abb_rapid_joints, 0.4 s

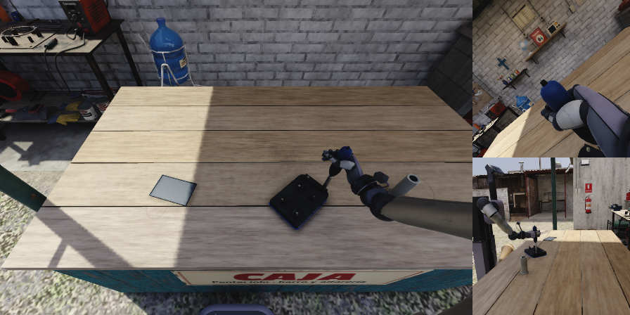R joints 128 64 2 102 -84 52 96, 534 -274 196, 50 87 1, 87 -50 -6, 0, tips 12 40 101, 17 38 103, 4 39 102, -9 37 97. Torso joints 754. Base. Head 0 50. Camera 126 -2 663, 64 0 -76, 0 -100 0
MoveAbsJ [127.9,63.8,2.3,101.6,-83.8,51.9,96.2], vmax, fine, tool0;
g_MoveTo 0.0;
Set_thumb [11.7,40.2,100.7];
Set_index [17.4,38.1,103.3];
Set_middle [3.7,38.9,102.2];
Set_ring [-9.3,36.5,97.5];
Set_torso [753.9];
Set_base [0.0,0.0,0.0];
Set_head [0.0,49.9];

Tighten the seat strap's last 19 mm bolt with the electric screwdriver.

MoveAbsJ [126.9,63.9,2.9,101.4,-83.7,52.4,96.3], vmax, fine, tool0;
Set_thumb [22.7,62.1,87.9];
Set_index [15.4,15.2,87.4];
Set_middle [4.1,34.3,99.4];
Set_ring [-9.3,36.3,97.3];
Set_base [0.0,0.1,0.0];
